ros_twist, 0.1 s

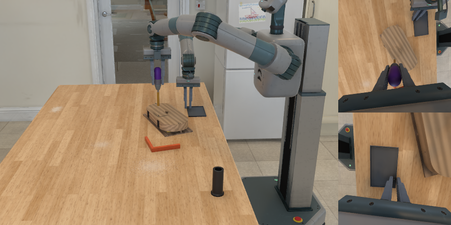R 471 -155 781, 0 0 -100, 100 -8 0, 13. L 637 77 995, 0 -1 -100, -100 0 0, 34. Base. Camera 646 1947 1562, -3 -93 -36, -100 4 -1

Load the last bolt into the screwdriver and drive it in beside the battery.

right_twist: {linear: {x: 0.001, y: -0.004, z: -0.008}, angular: {x: 0.00, y: 0.00, z: 0.00}}
right_gripper: {position: 0.013}
left_twist: {linear: {x: 0.000, y: 0.000, z: 0.000}, angular: {x: 0.00, y: 0.00, z: 0.00}}
left_gripper: {position: 0.024}
cmd_vel: {linear: {x: 0.000, y: 0.000}, angular: {z: 0.00}}
